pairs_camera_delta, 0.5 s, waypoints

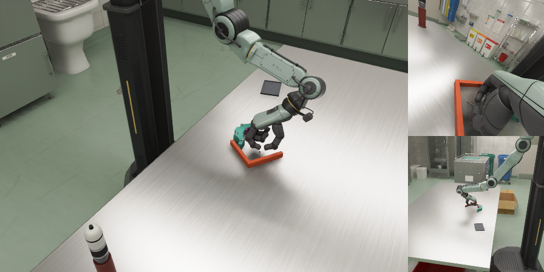R 198 46 1166, -6 87 48, -98 -13 12, 0, tips 22 43 128, 24 70 131, 8 52 90, -13 48 79. Base. Camera 1542, -1 -78 -63

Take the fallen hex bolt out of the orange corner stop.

position x=-5 y=+9 z=-1 rotation rx=-0.3 ry=+0.6 rz=+0.5 thumb thumb_x=+0 thumb_y=+0 thumb_z=-1 index index_x=+0 index_y=+0 index_z=+0 middle middle_x=+0 middle_y=+0 middle_z=+0 ring ring_x=+0 ring_y=+0 ring_z=+0 | base forward=+0 left=+0 turn_left=+0.0
